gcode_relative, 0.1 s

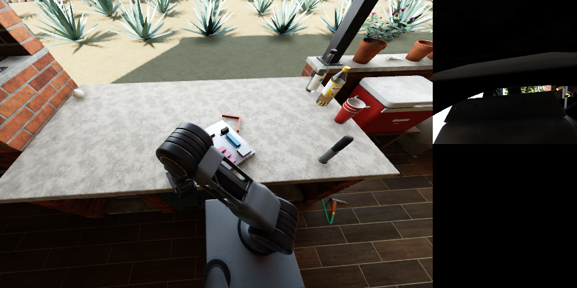R 380 335 27, 81 34 -47, -39 92 0, 12. Base. Head -4 54. Camera 13 162 716, 59 -4 -81, -7 -100 0

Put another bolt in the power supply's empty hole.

G91 G1 X-0.1 Y-0.3 Z-0.9
